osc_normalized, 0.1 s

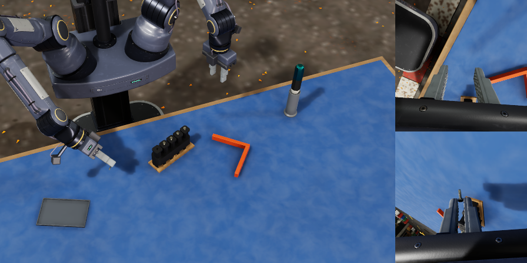R 553 -129 110, 31 59 -75, -82 -22 -52, 8. L 371 299 172, 0 0 -100, 91 41 0, 38. Base. Camera 1579 -242 1469, -59 23 -77, 35 94 1

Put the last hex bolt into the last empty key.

[-0.033, 0.055, 0.014, 0.114, 0.078, -0.108, 1.00, 0.000, 0.000, 0.000, 0.000, 0.000, 0.000, 0.31, 0.000, 0.000, 0.000]
